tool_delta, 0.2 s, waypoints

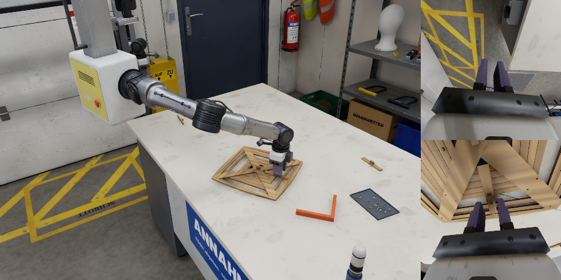R 234 852 1178, 0 100 0, 55 0 84, 27. L -441 687 1982, 0 100 0, 38 0 -93, 16. Base. Camera 896, -3 51 86, 100 6 0

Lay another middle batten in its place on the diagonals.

R487500481 L500500500 B500500500
